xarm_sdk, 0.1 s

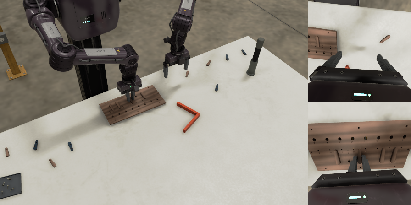R 374 43 26, 0 -1 -100, 1 -100 1, 14. L 392 299 106, 0 -1 -100, 0 100 -1, 110. Base. Camera 1348 -391 1148, -58 34 -74, 51 86 0
right.set_servo_cartesian([373.6, 43.3, 25.9, 179.6, 0.0, 0.5])
right.set_gripper_position(109)
left.set_servo_cartesian([392.3, 298.6, 106.0, -179.6, -0.1, 179.9])
left.set_gripper_position(850)
base.move(0.0, 0.0, 0.0)

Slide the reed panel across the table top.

right.set_servo_cartesian([369.7, 46.7, 25.3, 180.0, 0.1, 0.2])
right.set_gripper_position(0)
left.set_servo_cartesian([392.5, 298.6, 106.0, -179.7, 0.0, 180.0])
